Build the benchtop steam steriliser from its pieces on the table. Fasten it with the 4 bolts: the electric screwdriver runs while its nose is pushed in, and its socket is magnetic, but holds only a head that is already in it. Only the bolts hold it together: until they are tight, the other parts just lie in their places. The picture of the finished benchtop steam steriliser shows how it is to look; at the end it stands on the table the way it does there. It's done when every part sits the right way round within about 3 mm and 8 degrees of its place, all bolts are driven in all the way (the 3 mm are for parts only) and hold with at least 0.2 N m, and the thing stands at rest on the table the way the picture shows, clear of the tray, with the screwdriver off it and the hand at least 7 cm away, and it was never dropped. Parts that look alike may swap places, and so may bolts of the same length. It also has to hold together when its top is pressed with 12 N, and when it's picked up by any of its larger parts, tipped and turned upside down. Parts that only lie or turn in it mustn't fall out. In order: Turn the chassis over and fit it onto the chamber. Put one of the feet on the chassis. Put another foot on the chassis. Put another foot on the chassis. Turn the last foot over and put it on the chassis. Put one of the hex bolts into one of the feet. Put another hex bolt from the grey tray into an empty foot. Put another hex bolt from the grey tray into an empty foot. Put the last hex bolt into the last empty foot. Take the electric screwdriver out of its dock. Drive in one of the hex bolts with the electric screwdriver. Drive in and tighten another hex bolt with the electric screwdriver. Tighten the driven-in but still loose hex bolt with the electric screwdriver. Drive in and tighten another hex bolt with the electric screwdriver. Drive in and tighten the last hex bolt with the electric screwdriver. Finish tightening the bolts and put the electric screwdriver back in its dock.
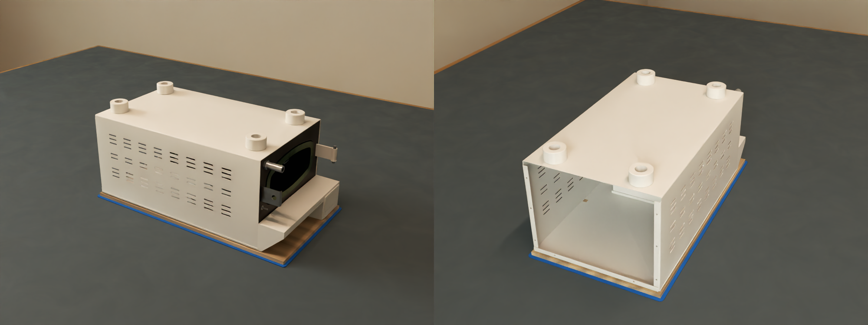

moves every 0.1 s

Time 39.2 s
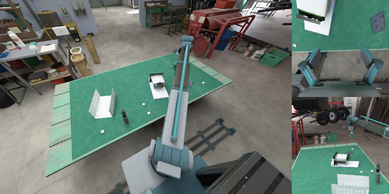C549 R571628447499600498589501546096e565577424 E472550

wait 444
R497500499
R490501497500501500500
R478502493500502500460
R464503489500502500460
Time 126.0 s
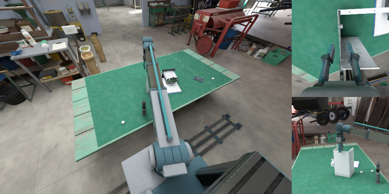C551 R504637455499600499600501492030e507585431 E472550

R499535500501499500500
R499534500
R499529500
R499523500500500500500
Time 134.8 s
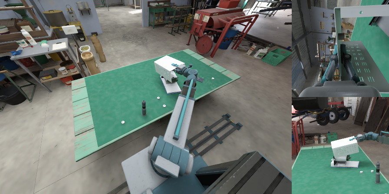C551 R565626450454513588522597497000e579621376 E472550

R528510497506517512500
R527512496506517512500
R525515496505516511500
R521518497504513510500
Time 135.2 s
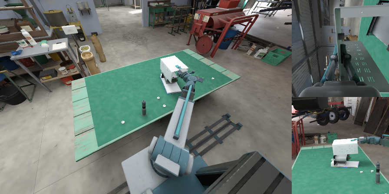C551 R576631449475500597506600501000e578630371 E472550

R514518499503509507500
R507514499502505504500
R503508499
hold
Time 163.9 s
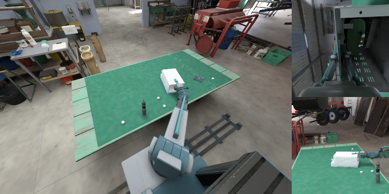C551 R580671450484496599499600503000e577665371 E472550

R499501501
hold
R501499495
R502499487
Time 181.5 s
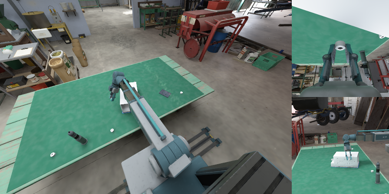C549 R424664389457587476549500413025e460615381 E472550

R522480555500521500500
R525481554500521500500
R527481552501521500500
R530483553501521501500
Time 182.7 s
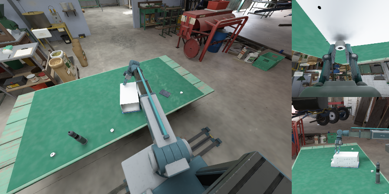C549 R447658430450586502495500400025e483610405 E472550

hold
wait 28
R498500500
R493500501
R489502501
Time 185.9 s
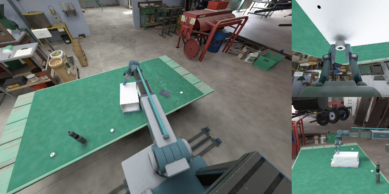C549 R447658430450586503495500400025e482610405 E472550

R486505502
R486508501
R490507501
R495506500
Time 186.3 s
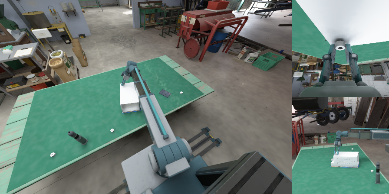C549 R442660430450586503495500400025e478612406 E472550

R499505500
hold
R501502500
hold
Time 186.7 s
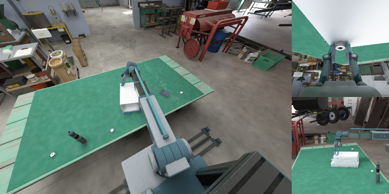C549 R442662430450586503495500400025e478613406 E472550

hold
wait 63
R499501500500500500515
hold
hold
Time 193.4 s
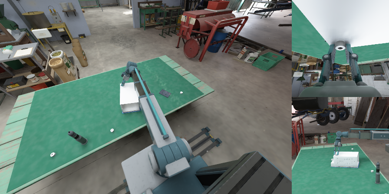C549 R442662430450586503495500400026e478613406 E472550

hold
R500499500
R500494501
R499486501
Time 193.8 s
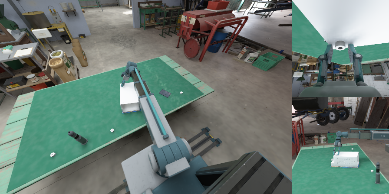C549 R442662430450586503495500400040e478613406 E472550

R491478497500500499500
R481475491500500499504
R465480482500499499500
R452489475499499499500
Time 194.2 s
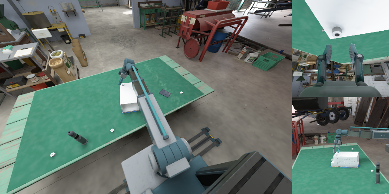C549 R436654428451587503495500400044e472606404 E472550

R443496470499499498500
R441501467
R443503464500499499500
R444504463500499499500
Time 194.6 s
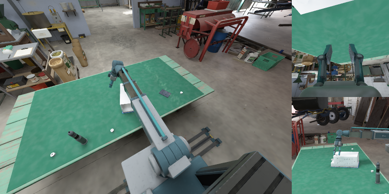C549 R416653417453588501496499400044e454605395 E472550

R446505462500499499500
R447507460500499499500
R448508458
R448508456500498500500
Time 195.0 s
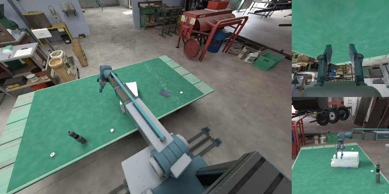C549 R397655403454589501497500400044e437607383 E472550

R450508454
R453509453500498500500
R456509451
R458509450500499500500
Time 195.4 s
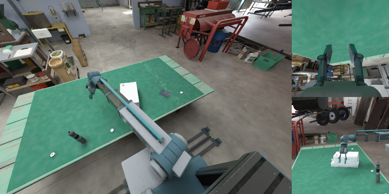C549 R379659387454589500499500400044e422609370 E472550

R459509449500498500500
R460509448
R462509446500498500500
R463509445
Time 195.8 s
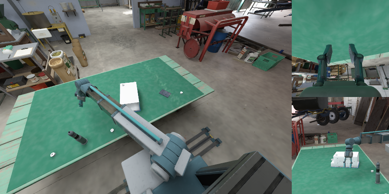C549 R365662369455589500501500400044e409612354 E472550

R466511445500498501500
R468512445500498501500
R470513443500498501500
R471512442500498501500
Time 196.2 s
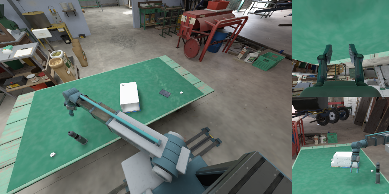C549 R354665352454589499503501400044e400615338 E472550

R472513440500498501500
R473513439500498501500
R475514439500497502500
R477513438
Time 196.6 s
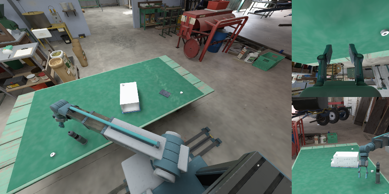C549 R343671328453588498506501400044e392620320 E472550

R480513438499497502500
R482514438
R484515438499497502500
R486517438
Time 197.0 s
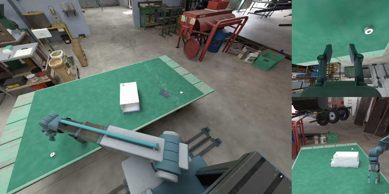C549 R336676306452587497509501400044e386624302 E472550

R489518440500497502500
R492521446
R495520459499498502500
R497517473
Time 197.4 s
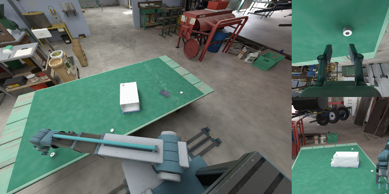C549 R332682288450587496511501401044e384631286 E472550

R499511487
hold
hold
R500500500
hold
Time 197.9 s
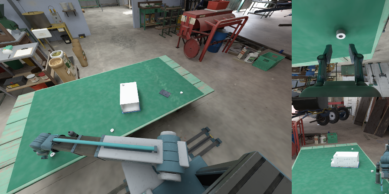C549 R332685283449586494512500401044e384633284 E472550

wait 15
R500501500
R500505500
R500510500
R500516499
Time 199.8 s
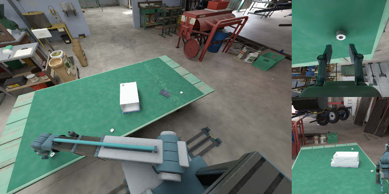C549 R332687283449586494512500401044e384635284 E472550

R500521499
R500521498
R500516499
R500510499
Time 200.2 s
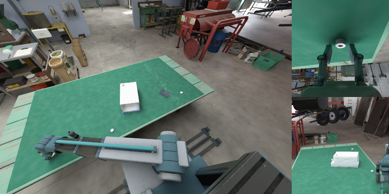C549 R332694283449586494512500401044e384640284 E472550

hold
R500501500
R500500500500500499474
hold
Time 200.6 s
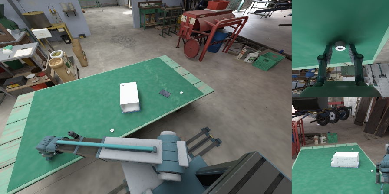C549 R332695283449586494512500401044e384641283 E472550

hold
hold
hold
hold
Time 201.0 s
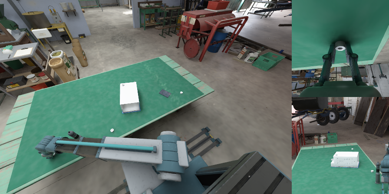C549 R332695283450586494512500401025e384641283 E472550

hold
R500500500500500500504
hold
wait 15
R500496501
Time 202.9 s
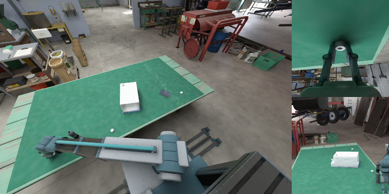C549 R332695283450586494512500401025e384641283 E472550

R501489501
R502477504
R504464508
R506454517501499499500
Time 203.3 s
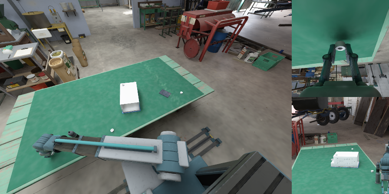C549 R332688284450586494512500401025e385635285 E472550

R509449527
R514450536501499498500
R520455543501499497500
R524460546501499497500
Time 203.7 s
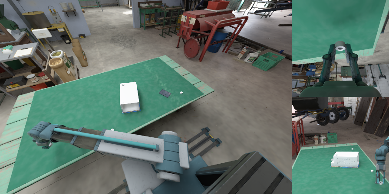C549 R337670295452588495513501401025e388620294 E472550

R525464548501499497500
R527467549501498497500
R529470550501498497500
R531474550501498497500
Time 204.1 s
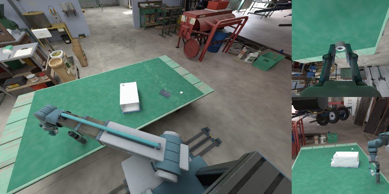C549 R347658312455589494515502401025e395609308 E472550

R533477549501498497500
R535478548500498497500
R537479548500497497500
R540480547500497497500
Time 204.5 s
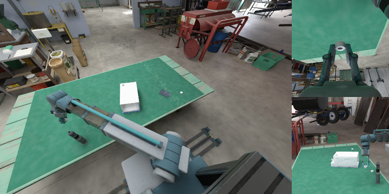C549 R359650330458591493518501402025e404601323 E472550

R542482546500497498500
R544483544500497498500
R545483543499497498500
R547484542499496499500
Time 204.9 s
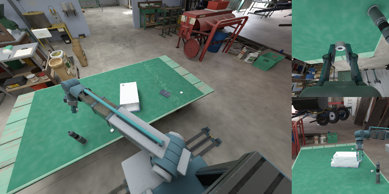C549 R375643345461592491522500402025e417595337 E472550

R549485540499496499500
R551487538499496499500
R553489536499496500500
R554490534499496500500
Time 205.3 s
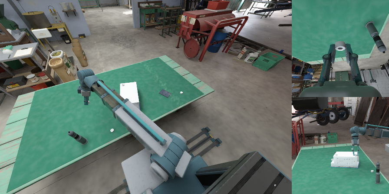C549 R393638359462592488527499404025e432591350 E472550

R555491532499495501500
R557493530499495501500
R559496528499495501500
R560499525499495502500
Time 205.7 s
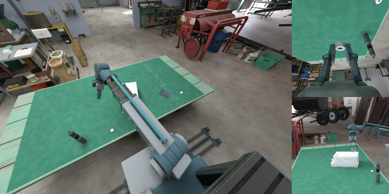C549 R413636370461591484532498405025e449590360 E472550

R560503522499495502500
R560507519499494503500
R560512516499494503500
R558519513499494504500
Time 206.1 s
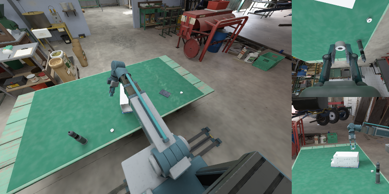C549 R434638377458589480539498408025e469592367 E472550

R555527510500495504500
R547535508500495504500
R536542505
R524540504501498501500
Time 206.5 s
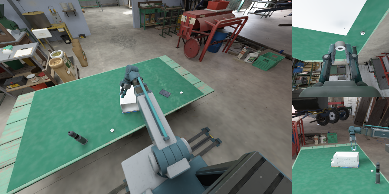C549 R451649380455586477544500410025e485603370 E472550

R512533501
R505521500
R502511500500500500500
hold
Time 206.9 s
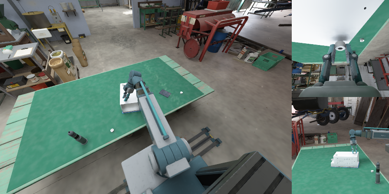C549 R455658380455586477545500411025e488611369 E472550

hold
hold
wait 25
R499500499
R495501496
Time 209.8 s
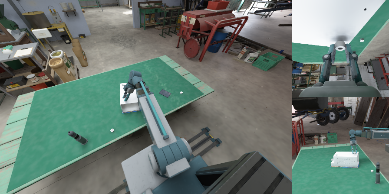C549 R455658380454586477545500411025e488611369 E472550

R490502494
R488506492
R488509492
R492509494
